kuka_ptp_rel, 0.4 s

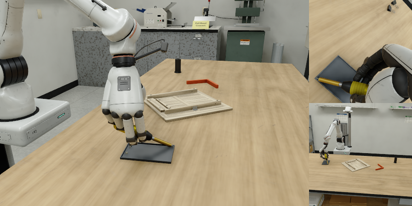R joints 9 17 104 -33 59 60, 610 -101 830, -4 36 -93, 26 -89 -36, 25, tips 21 43 176, 33 90 178, 8 89 178, -14 61 79, -32 60 72. Torso joints 380. Base. Camera 858 -742 1167, -28 90 -34, 96 29 -1

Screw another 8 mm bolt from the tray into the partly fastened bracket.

PTP_REL {A1 1.00, A2 0.04, A3 0.34, A4 2.08, A5 -1.99, A6 -2.63}
GRIP(10.1)
